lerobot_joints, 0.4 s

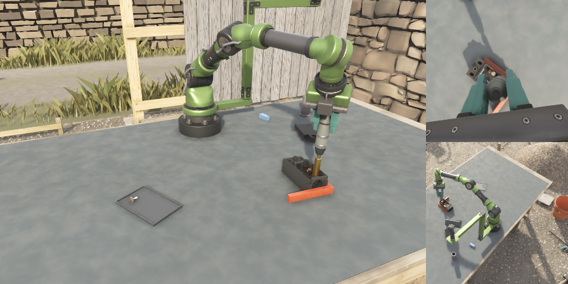R joints 0 55 28 43 -41 120 26, 501 165 178, -30 29 -91, 74 67 -3, 30. Camera 1104 -386 493, -84 33 -43, 37 93 -1
{"j1.pos": 0.1, "j2.pos": 54.9, "j3.pos": 27.6, "j4.pos": 43.2, "j5.pos": -41.0, "j6.pos": 119.9, "j7.pos": 26.4, "grip.pos": 32}

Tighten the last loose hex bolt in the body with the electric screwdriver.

{"j1.pos": 0.8, "j2.pos": 54.1, "j3.pos": 28.5, "j4.pos": 43.8, "j5.pos": -39.4, "j6.pos": 117.5, "j7.pos": 26.9, "grip.pos": 0}
